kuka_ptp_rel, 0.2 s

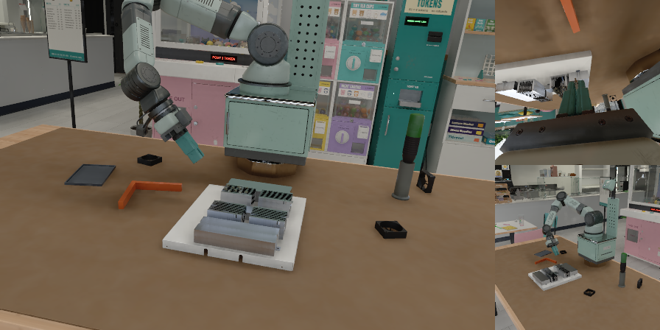R joints 81 66 50 121 -26 42 -109, 291 -145 108, -3 64 -77, -100 -5 0, 6. Camera 1210 152 428, -93 -17 -33, -20 98 7

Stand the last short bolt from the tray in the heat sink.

PTP_REL {A1 -4.69, A2 -0.44, A3 0.53, A4 3.33, A5 0.86, A6 -6.08, A7 4.68}
GRIP(3.4)
